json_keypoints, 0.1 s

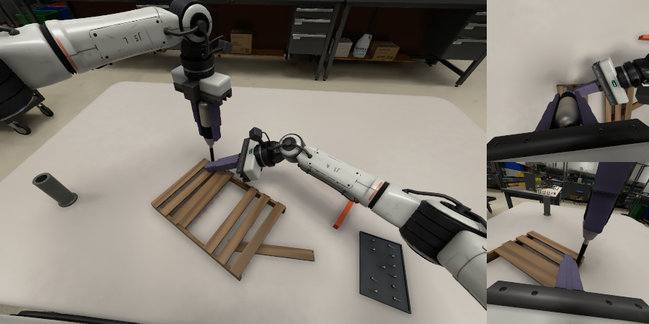R 529 154 46, 5 89 -45, 100 -6 1, 0. L 559 148 159, 1 0 -100, -40 -92 -1, 36. Base. Head 6 48. Camera 149 9 509, 66 7 -74, 11 -99 0
{"right": {"points": [523.1, 47.4, 100.6, 519.4, 154.7, 46.1, 539.3, 153.6, 46.2]}, "left": {"points": [557.3, 147.7, 279.0, 547.4, 122.2, 158.8, 569.8, 173.5, 159.2]}, "base": [0.0, 0.0, 0.000], "head": [0.111, 0.838]}

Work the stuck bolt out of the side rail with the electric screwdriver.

{"right": {"points": [522.3, 46.8, 95.6, 518.3, 153.2, 39.4, 538.2, 152.1, 39.4]}, "left": {"points": [557.3, 148.8, 283.1, 554.5, 138.0, 163.1, 562.7, 156.8, 163.0]}, "base": [0.2, 0.0, 0.000]}
